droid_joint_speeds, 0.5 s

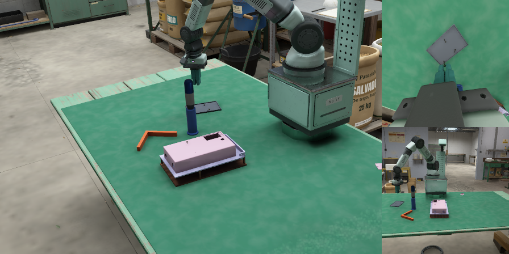R joints 32 44 -26 110 25 31 62, 266 -405 145, -6 -6 -100, -69 72 0, 6. Camera 1069 1182 854, -38 -80 -46, -88 46 -8

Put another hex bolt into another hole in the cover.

[-0.17, -0.43, -0.05, 0.01, -0.04, 0.45, 0.10, 1.00]
